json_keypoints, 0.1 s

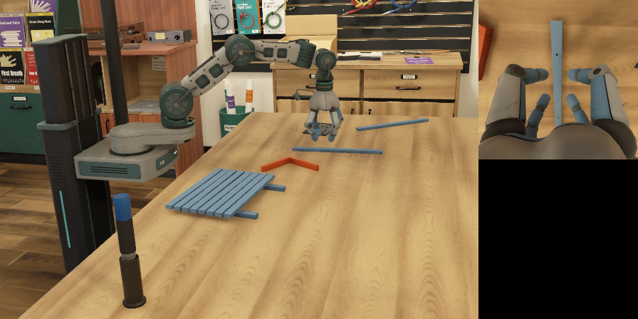R 680 246 821, 0 0 -100, 69 72 -1, 56, tips 0 -38 157, 37 0 157, 0 37 157, -37 0 158. Base. Camera 994 -1666 1400, -30 90 -32, 95 30 -5
{"arm": {"points": [679.9, 246.5, 941.3, 653.3, 218.6, 821.5, 705.9, 273.2, 821.1], "thumb": [0.0, -37.6, 157.3], "index": [37.0, 0.0, 157.5], "middle": [0.0, 37.2, 157.3], "ring": [-37.0, 0.0, 157.6]}, "base": [0.0, 0.0, 0.000]}

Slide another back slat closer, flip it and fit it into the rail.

{"arm": {"points": [681.0, 245.4, 936.2, 654.1, 216.9, 816.4, 707.9, 272.6, 816.1], "thumb": [0.0, -38.2, 157.3], "index": [37.9, 0.0, 157.4], "middle": [0.0, 38.1, 157.3], "ring": [-37.9, 0.0, 157.6]}, "base": [-0.1, 0.0, 0.000]}
